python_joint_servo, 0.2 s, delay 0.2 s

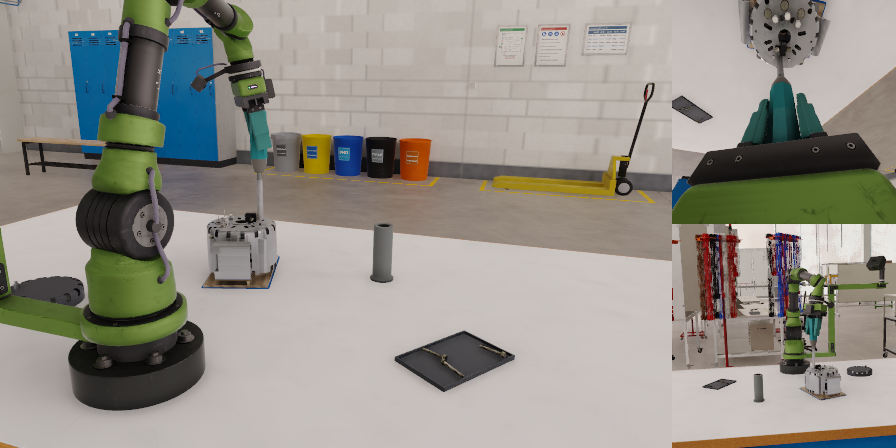R joints 9 11 21 91 -41 88 40, 415 23 272, 13 -16 -98, 78 63 0, 36. Camera -504 -452 383, 91 31 -26, 33 -94 1
arm.servo_j([0.163, 0.186, 0.363, 1.584, -0.710, 1.537, 0.690])
arm.gripper.move(0.036)

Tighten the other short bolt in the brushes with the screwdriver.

arm.servo_j([0.159, 0.186, 0.365, 1.584, -0.711, 1.539, 0.697])
arm.gripper.move(0.026)
